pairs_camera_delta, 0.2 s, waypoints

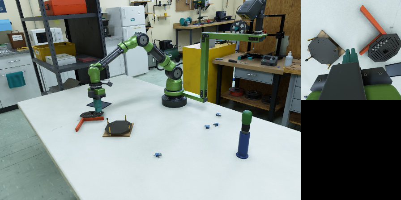R -291 53 1209, 3 96 27, -78 -14 60, 5. Camera 590, -6 -92 -38

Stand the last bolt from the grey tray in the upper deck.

position x=-33 y=-7 z=+22 rotation rx=-0.5 ry=+14.2 rz=+5.2 grip=-1
